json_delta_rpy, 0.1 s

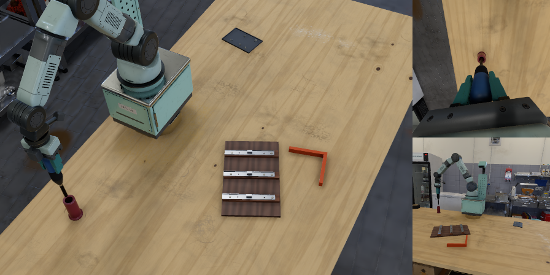R 1 -482 270, 0 1 -100, 99 17 0, 36. Camera 917 -1001 1465, -37 53 -77, 86 51 -6

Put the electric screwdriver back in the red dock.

{"arm": {"position": {"x": 1.0, "y": 0.1, "z": -5.1}, "grip": 0.00}}
